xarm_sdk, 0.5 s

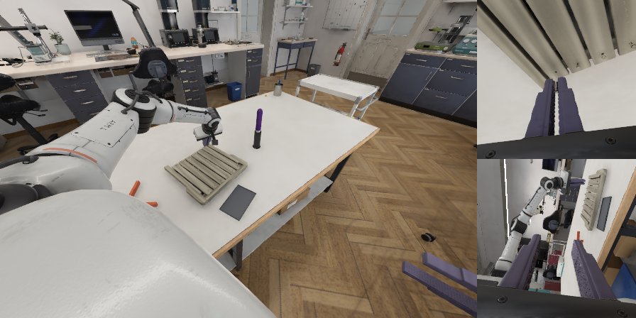R 433 -177 980, 0 100 0, 1 0 -100, 46. L 576 629 829, 19 50 -84, -94 35 0, 6. Base. Head 38 42. Camera 136 52 1351, 58 46 -67, 62 -78 0
right.set_servo_cartesian([432.9, -176.8, 979.6, -90.1, -0.3, 0.1])
right.set_gripper_position(306)
left.set_servo_cartesian([576.2, 629.2, 829.5, -179.9, 32.4, -110.6])
left.set_gripper_position(40)
base.move(0.0, 0.0, 0.0)
head.move(38.4, 42.2)

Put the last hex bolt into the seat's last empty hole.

right.set_servo_cartesian([432.8, -176.7, 979.6, -90.1, -0.3, 0.1])
left.set_servo_cartesian([576.6, 629.1, 821.7, -179.9, 32.3, -110.7])
left.set_gripper_position(38)
head.move(38.5, 42.2)
